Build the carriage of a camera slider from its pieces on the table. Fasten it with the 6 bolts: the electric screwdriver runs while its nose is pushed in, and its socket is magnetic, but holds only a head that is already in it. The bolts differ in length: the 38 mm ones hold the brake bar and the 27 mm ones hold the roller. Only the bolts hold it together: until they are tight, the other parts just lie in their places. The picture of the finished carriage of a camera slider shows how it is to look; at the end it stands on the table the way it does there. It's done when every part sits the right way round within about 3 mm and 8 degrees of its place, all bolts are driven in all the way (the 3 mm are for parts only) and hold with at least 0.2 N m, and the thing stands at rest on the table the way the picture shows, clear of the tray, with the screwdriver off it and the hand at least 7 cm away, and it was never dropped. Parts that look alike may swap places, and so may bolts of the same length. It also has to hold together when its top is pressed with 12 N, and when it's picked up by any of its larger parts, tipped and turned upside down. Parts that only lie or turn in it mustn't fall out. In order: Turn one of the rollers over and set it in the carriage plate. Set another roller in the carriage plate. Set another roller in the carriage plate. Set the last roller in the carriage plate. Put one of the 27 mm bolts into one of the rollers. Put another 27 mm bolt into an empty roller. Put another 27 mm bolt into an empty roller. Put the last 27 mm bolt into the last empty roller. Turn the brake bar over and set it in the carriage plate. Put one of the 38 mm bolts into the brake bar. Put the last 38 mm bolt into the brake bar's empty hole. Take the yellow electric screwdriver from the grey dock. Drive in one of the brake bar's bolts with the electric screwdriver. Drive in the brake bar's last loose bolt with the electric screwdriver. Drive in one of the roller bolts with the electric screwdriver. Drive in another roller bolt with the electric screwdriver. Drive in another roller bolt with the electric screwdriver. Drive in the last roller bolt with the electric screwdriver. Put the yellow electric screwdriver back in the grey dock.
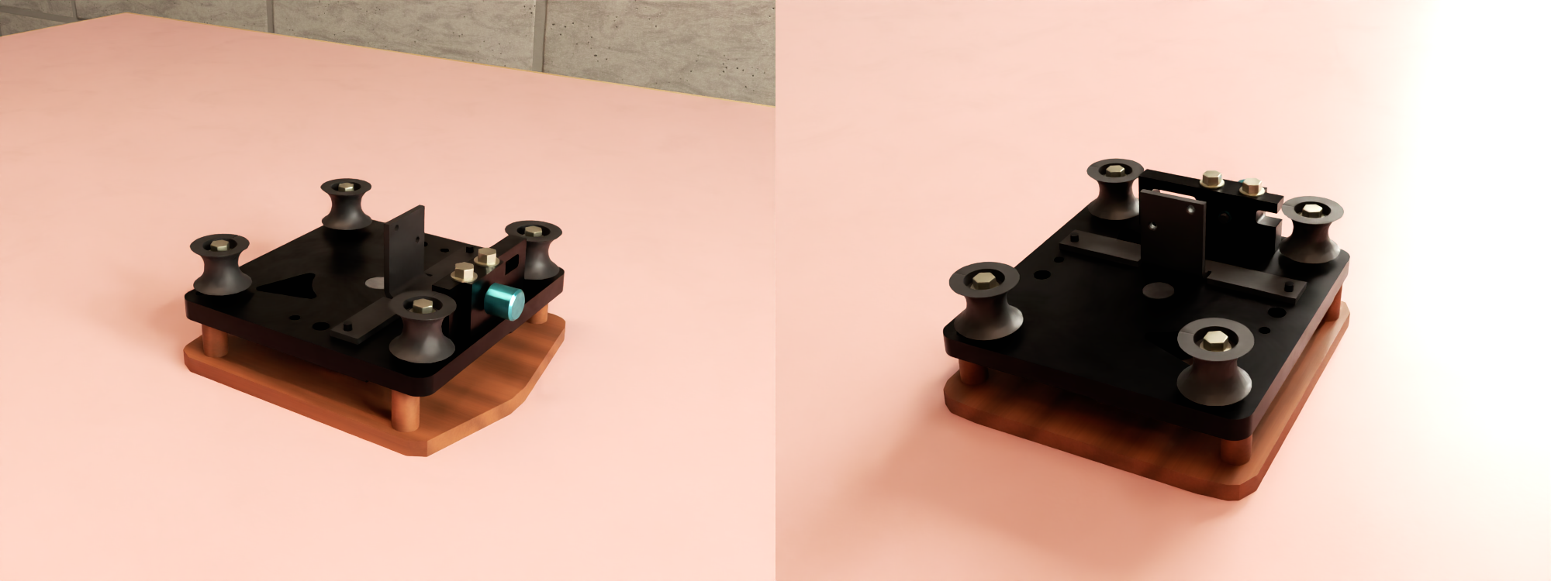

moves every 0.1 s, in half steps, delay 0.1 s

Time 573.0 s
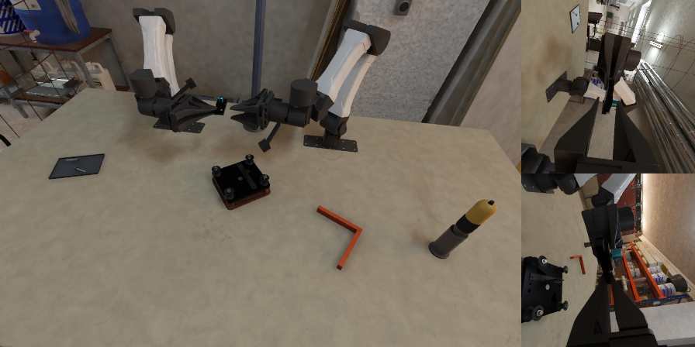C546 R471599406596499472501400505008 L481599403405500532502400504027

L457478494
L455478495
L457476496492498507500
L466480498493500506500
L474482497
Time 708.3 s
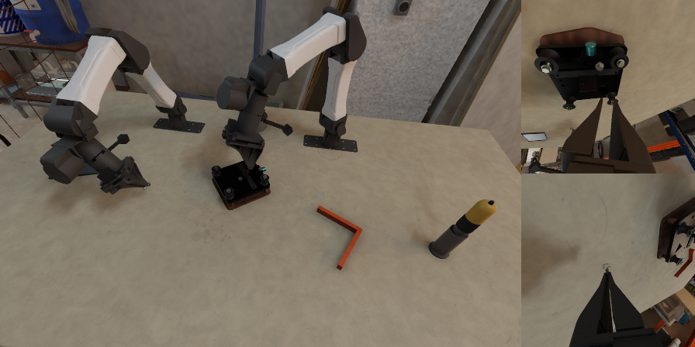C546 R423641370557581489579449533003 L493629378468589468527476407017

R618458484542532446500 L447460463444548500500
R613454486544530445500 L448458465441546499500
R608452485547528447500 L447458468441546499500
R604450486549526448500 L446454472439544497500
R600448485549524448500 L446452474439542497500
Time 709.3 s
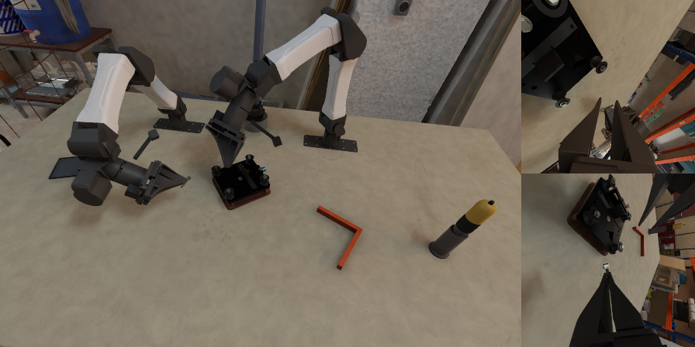C546 R453629366587549497548414486003 L478623372451568446484432429021

R561458488544508464500 L456446498435532498500
R550466492537506470500 L460444506432530497504
R539474493529504477500 L464444511432528497500
R529480493522504483500 L467454516434526496500
R522486496 L471472521439526491500
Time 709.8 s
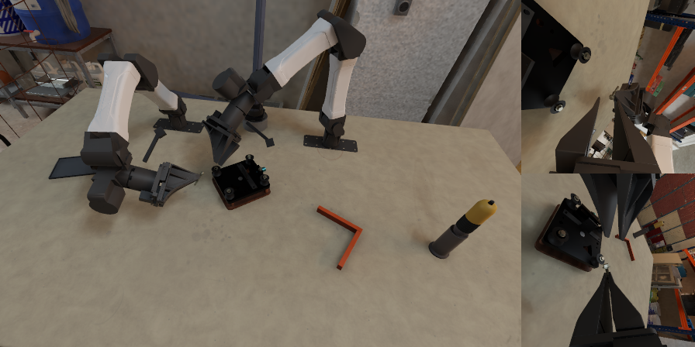C546 R462624365594535502533412467003 L471621373443554438469416455025

L477488513447522491500
L483502499457518490500
R509498495504500493500 L482506482467512493500
L478502469476506497500
L478498467
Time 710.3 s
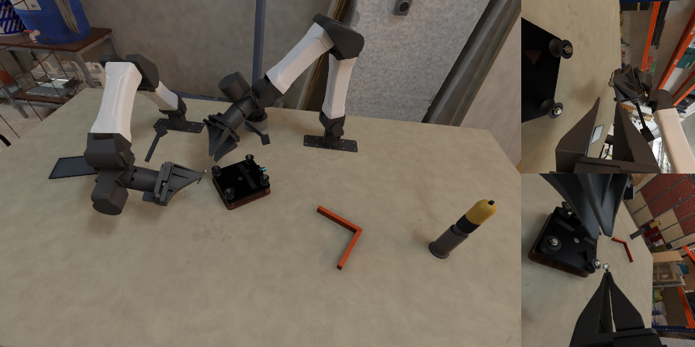C546 R464622365595532502530413461003 L468619376437541433461410482025

L481492472
hold
hold
L485486492495502506500
hold
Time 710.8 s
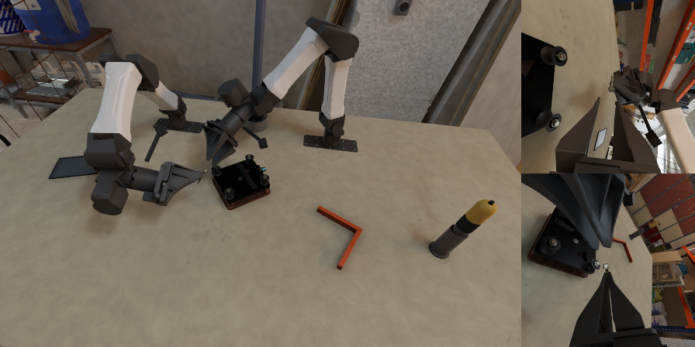C546 R464622365595531502530413461003 L467620373438538432459410487025

hold
hold
L489494493499502502500
hold
hold
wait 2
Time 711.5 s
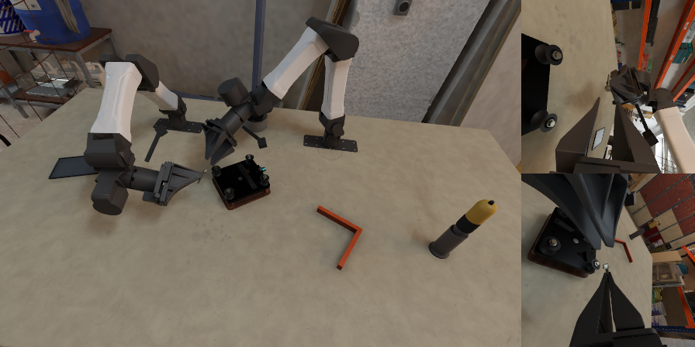C546 R464622365595531502530413461003 L466619372437537432460409488025

L490496495
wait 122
L489500491
L484502480
L478506469497500503500
L476510461
L475508457497500503500
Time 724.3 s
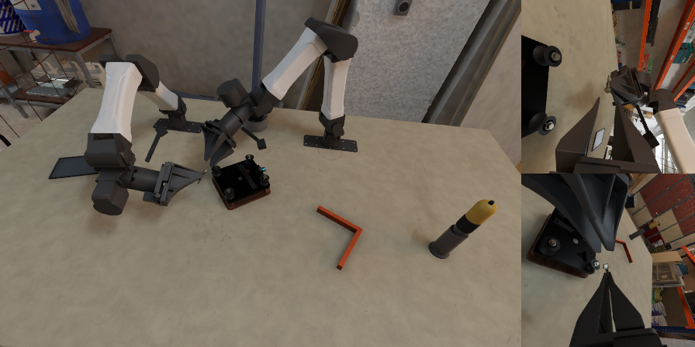C546 R464622365595531502530413461003 L466620371437537431460409488025

L476506461
L478500467497502503500
hold
hold
hold
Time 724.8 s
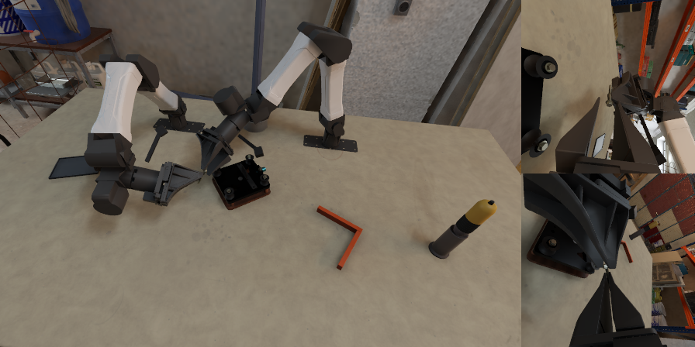C546 R464622365595531502530413461003 L464622366438537431459409488025

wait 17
L489494493499500502475
hold
hold
hold
hold
L489496493
hold
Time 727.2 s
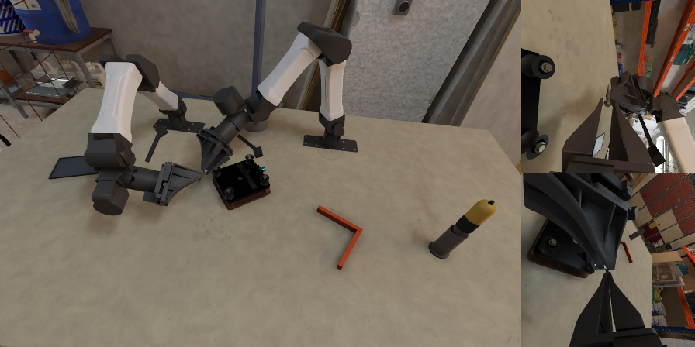C546 R464622365595531502530413461003 L464622366438537431460409488011

hold
hold
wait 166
R506502500503498495514
R506502500503498495509
hold
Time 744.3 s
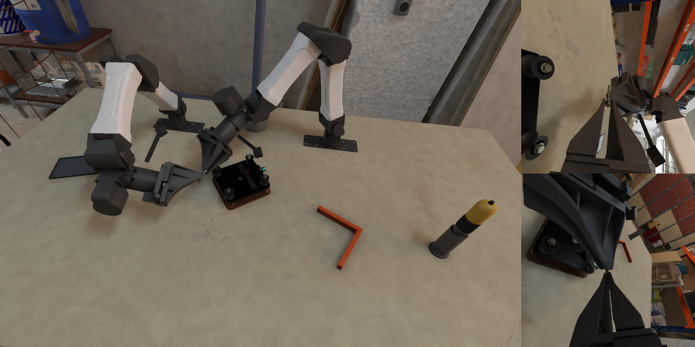C546 R464622364595531502529413461010 L464622365438537431460409488010

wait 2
R495504497504498499500 L497502509505504496500
R479504498506498500500 L505510530517508487500
R458506483505500503500 L510510535529508479500
R436510460501504502500 L516502527542508473500
R411514445494512502500 L518480518550506473500
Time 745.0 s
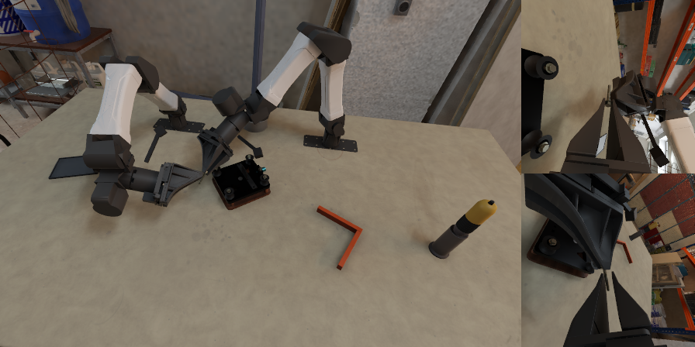C546 R463622364595531503530413461012 L464624367438541433457411486010

R388518437490520503500 L519458509556506477500
R375522443488524503500 L530452510560502478500
R373522452489526505500 L552458514564500475500
R382520462489526505500 L569472528565498474500
R395516470491522505500 L577484542567498474500
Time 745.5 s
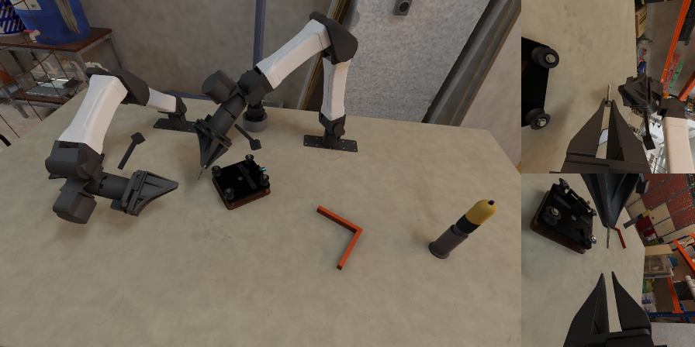C546 R447622354595531491526411464012 L464617366442561446448421468010

R417514479493518504500 L587492554569496473500
R437514483493514504500 L593496560570494475500
R457512488 L592506565570492475500
R472514491 L588522566570488475500
L587534570570486475500
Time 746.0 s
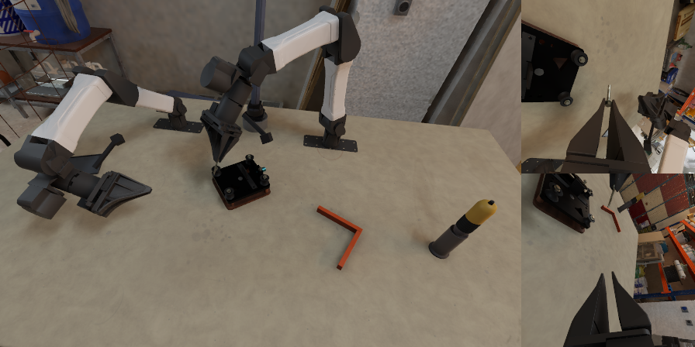C546 R433622351593532479523409465012 L474615370451581467440442445010

L587538575572484475500
L588538578572482477500
L586536581572480477500
L579530577567478480500
L566522568562478484500
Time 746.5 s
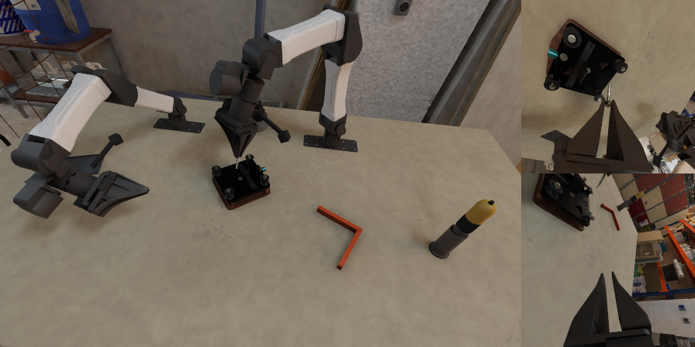C546 R432622351592532478523409466012 L487619378462592493440469426010

L552524558552480487500
L544534550543482489500
L535538540531486493500
L526538532522490496500
L522536527
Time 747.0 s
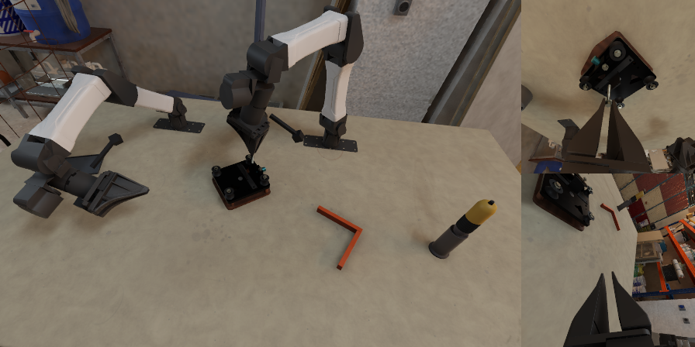C546 R432622351592532478523409466012 L496622386468594513446493416010

hold
L502504506502496506500
hold
hold
hold
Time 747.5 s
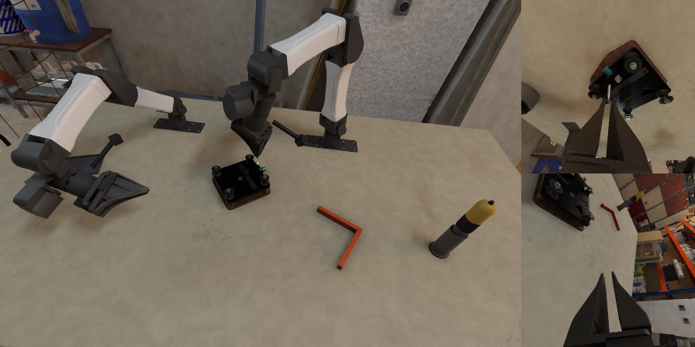C546 R432622351592532478523409466012 L499628390471594518447501415010

hold
hold
hold
hold
hold
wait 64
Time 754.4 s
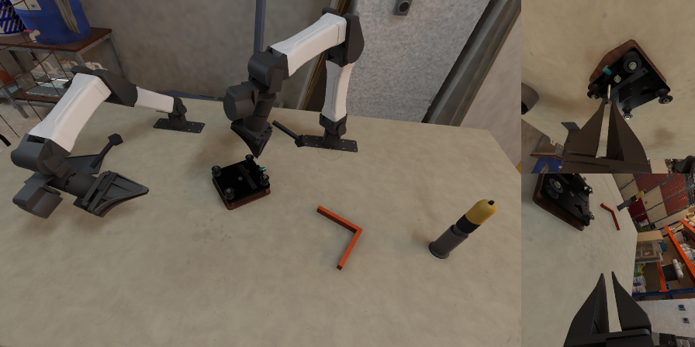C546 R432622350592532478523409466012 L499628389471594518447500415010

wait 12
L501496502
L502502501501498502500
L504508501500498500500
L504508501
L504508499
L504506499
L502506499
L502508499
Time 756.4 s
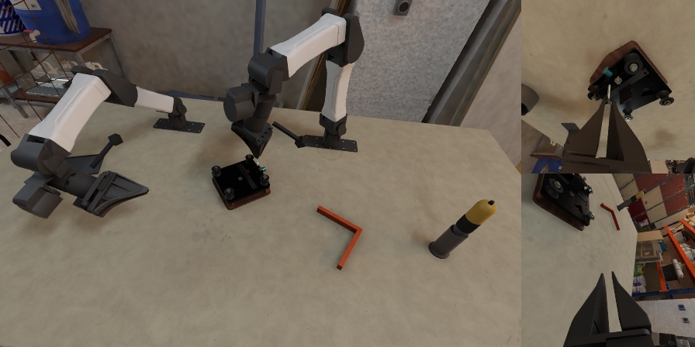C546 R432622350592532478523409466012 L499629390471594518447500415010

L502510499500500500500
L500510500
L499510502
L499512504
L498514507500502500500
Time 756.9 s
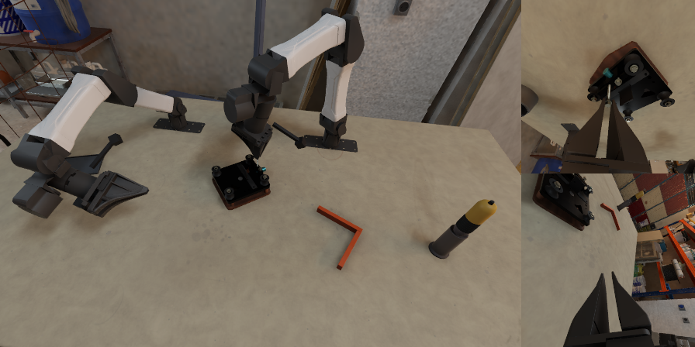C546 R432622350592532478523409466012 L499630390471594518447500415010

hold
hold
hold
hold
hold
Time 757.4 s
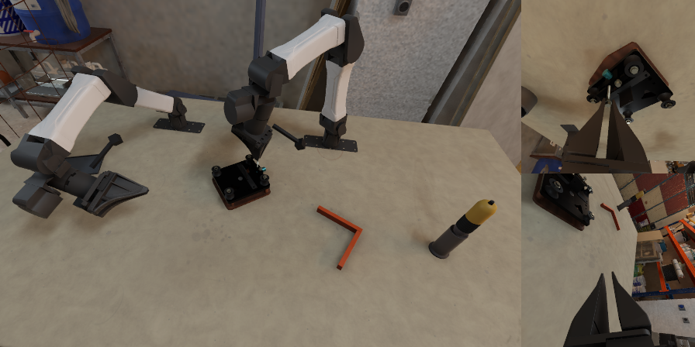C546 R432622350592532478523409466012 L499631390471594518447500415010

hold
hold
hold
hold
hold
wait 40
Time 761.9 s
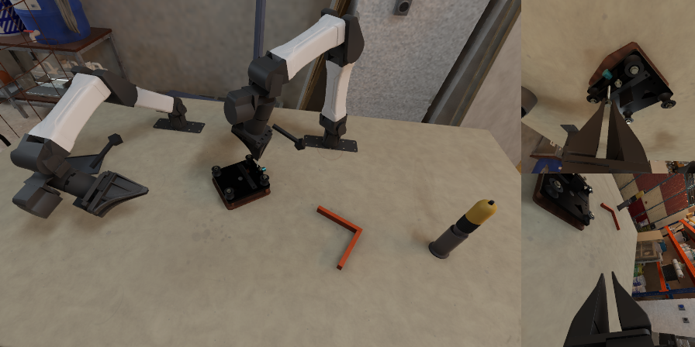C546 R432622350592532478523409466012 L499631390471594518447500415010

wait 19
R498512499499500504500 L501508504
R506500507489494514500 L499516502501500498500
R520490517482490524500 L499526502503502495500
R534482532475484535500 L499534502505502494500
R547472547467478543504 L499540502
R559460558460474549500 L499546502506502492500
R562460561455472553500 L499546502506502492500
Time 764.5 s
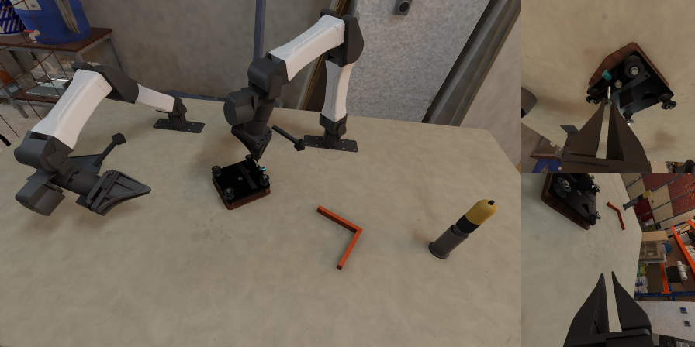C546 R434623353590538480531410470012 L498632390472594519447501415010

R555472565458474554497 L499538502
R546488566458476554500 L499532502
R538498564458478556500
R531502564456480555500 L501522502503500497514
R524500562454482555500 L501520502501500498507
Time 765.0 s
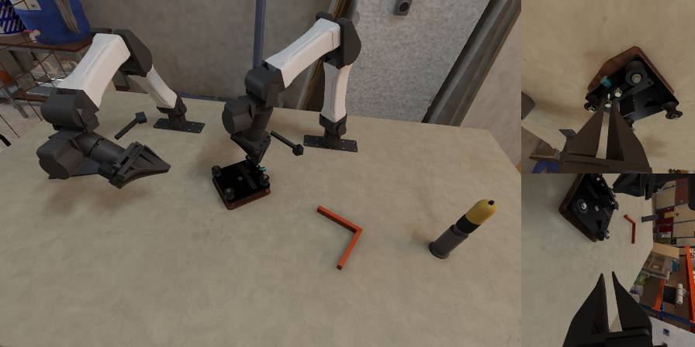C546 R445616365582554484554416494013 L498636390474594520447503415010

R518498561451482554500 L503520503503502497500
R512498561449484553500 L511520509504502493500
R509502560448486551505 L516510512
R505506559448488549500 L509478503501500496500
R500510556448490549497 L504448493494494502500
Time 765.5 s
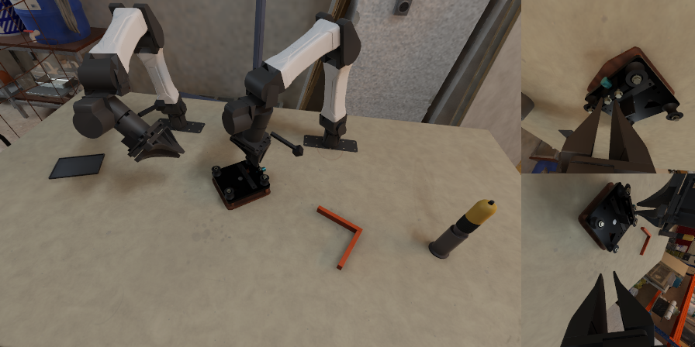C546 R450615377569569478572433517018 L498637390474594520447503415017

R492510552445492547500 L511430467489480505504
R487510548443494546500 L517424439484464509500
R482510545442494544500 L534438423484452509500
R479512542440496543500 L556460415485440506500
R476514540439498541500 L567478416488436503500
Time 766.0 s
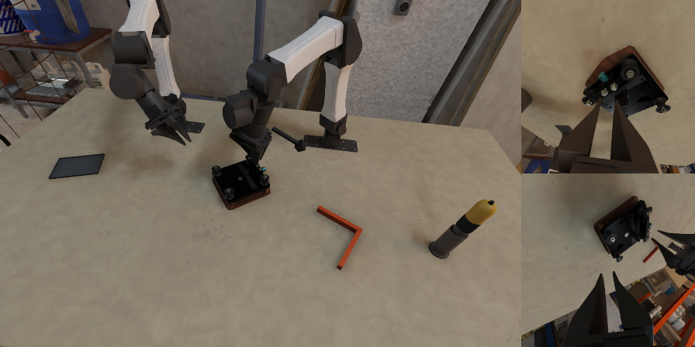C546 R452616390555575464583457536015 L500631386471594516454500411021

R475516536440500537504 L568488419488436503505
R473518535441502534500 L569492423487436506500
R472518531444502529497 L572496427487436506500
R472520525450504523500 L573494428487436506500
R475520520458502519500 L573492428486436508504
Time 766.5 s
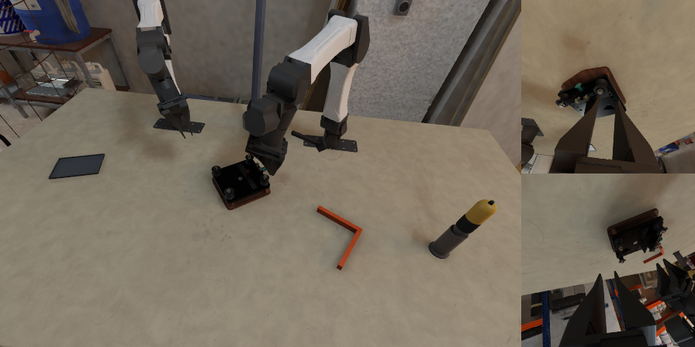C546 R450618400543571445587484547018 L511629373467595501485496401026

R481518512467502514500 L573490428486436508500
R487514506474502510500 L576490432486436508503
R492510500 L579488437486436508500
L582488440486436508500
L586490443486436508500
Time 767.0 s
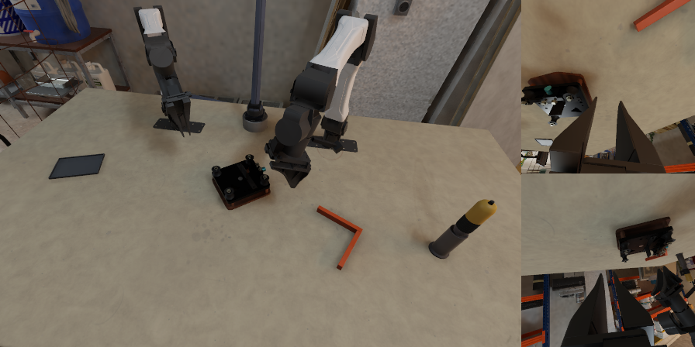C546 R447622405539564433587498549016 L523629362467593486518491402033

L587490447486436508505
L587490449486436508500
R501502496 L588490453486436508500
L589488457484436509500
L592488458484434509504
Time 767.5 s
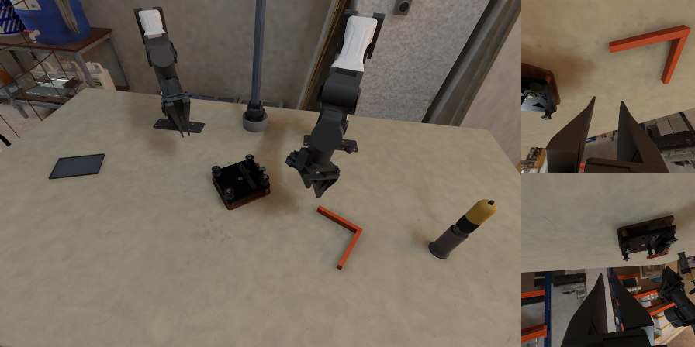C546 R446622404538562431588500548016 L538629354471591471549488414038

L595488462484434509500
L596488465482434509500
L599488469482436509500
L600488472482436509505
L601486474482436509500
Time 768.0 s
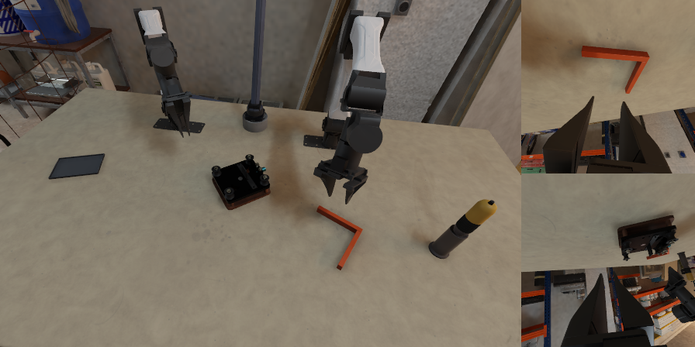C546 R446622404537562431588500548016 L553628348480588457575486436042

L599482475480436510500
L601482481480436510500
L600482487479438508505
L602482493479438508500
L603482497478438509500
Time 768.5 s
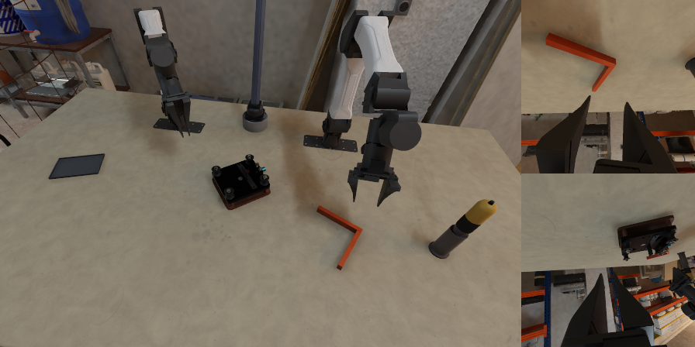C546 R446622404537562431588500548016 L569627345492584446593486465052

L604482499478438509500
L602482501478438509504
L603482503476438509500
L602482507475438507503
L603482509475438507500
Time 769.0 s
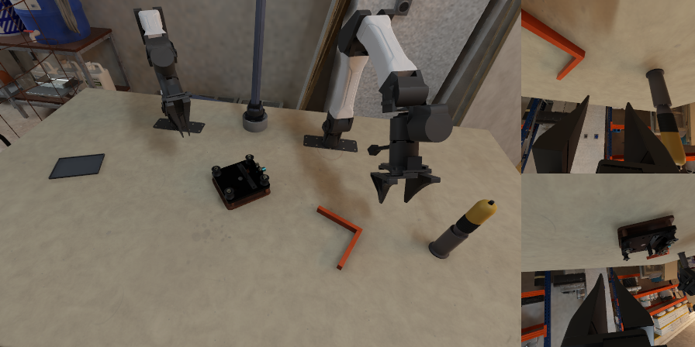C546 R446622404537562431588500548016 L586626346507579439599489497056

L602484514475438507500
L600484512477442507500
L598486507478446504500
L591486484482456503500
L582486461484468503506
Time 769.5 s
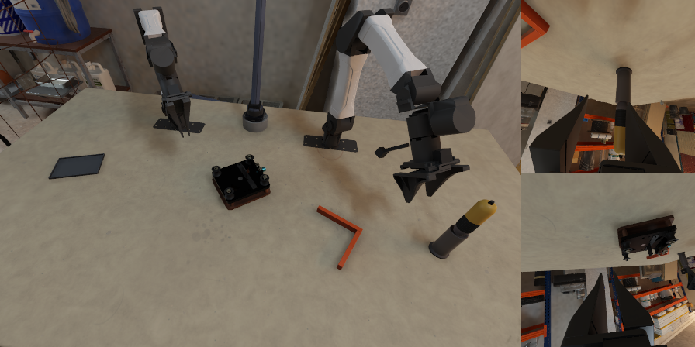C546 R446622404537562431588500548016 L602625348524574437596494528059

L566490449
L552492443492488500497
L538490451
hold
L517488478
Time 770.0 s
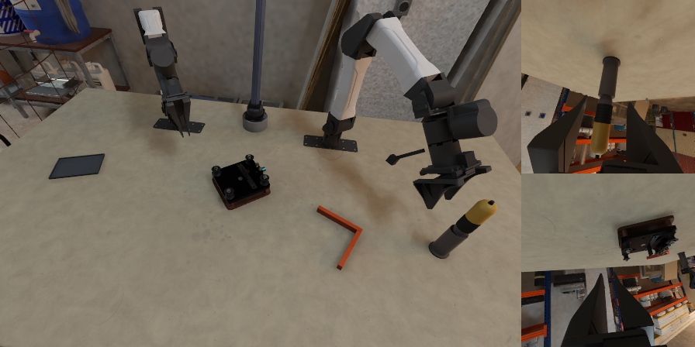C546 R446622404537562431588500548016 L612624344530572437592496540062

hold
L513492486496496499500
hold
hold
hold
hold
hold
hold
hold
hold
hold
hold
hold
hold
hold
L511492488
hold
hold
hold
hold
hold
hold
hold
hold
hold
hold
hold
hold
L511492488
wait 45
L514496483498498501500
L519500473500500500500
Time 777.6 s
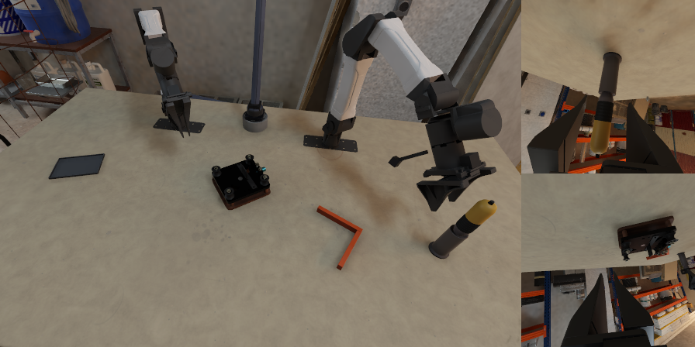C546 R446622404538562431588500548016 L613624342531571437591496540062

L527500457502502501500
L536502439
L539502434
L536504437
L531506449502502501500
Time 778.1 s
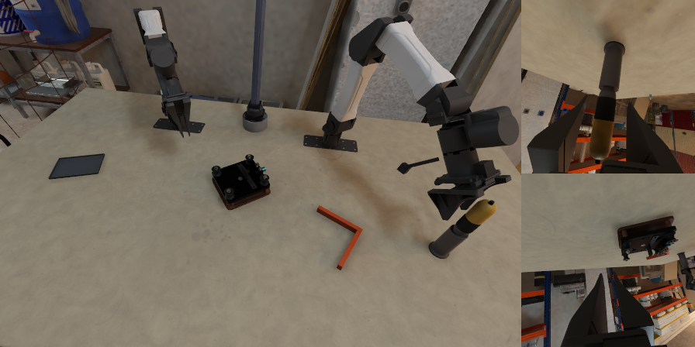C546 R446622404538562431588500548016 L617623335531570436591497540062

L524506462
L519506473
hold
hold
hold
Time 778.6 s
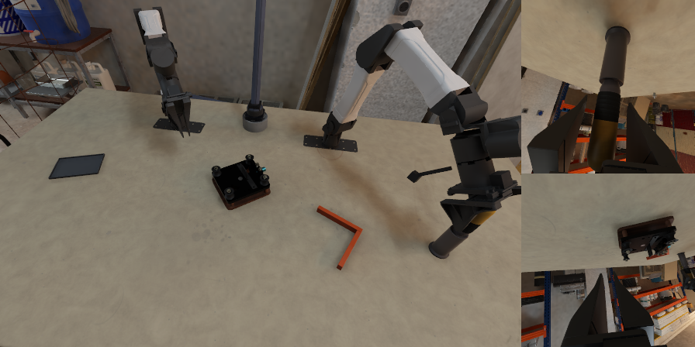C546 R446622404538562431588500548016 L620623329531570436591497540062

hold
L503506497502502501460
L505506496502502501460
L505506496502502501460
L505506496502502501490
L505506496502502501490
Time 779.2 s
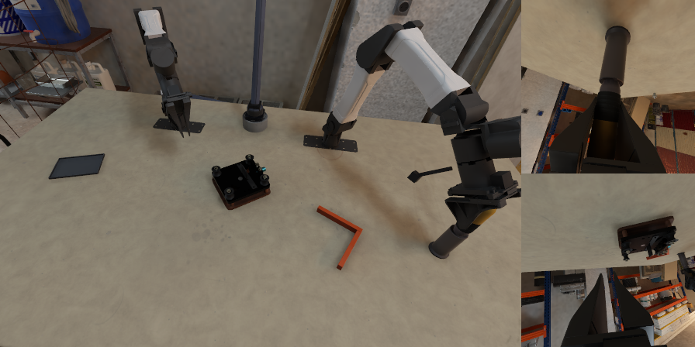C546 R446622404538562431588500548016 L620623329531571436591497540034

L505506496502502501490
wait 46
L505498496502502499500
L504460493495500497500
L501418489490500495500
L500398492
L496384495493498496500
L496372495495498497500
L497364497498498499500
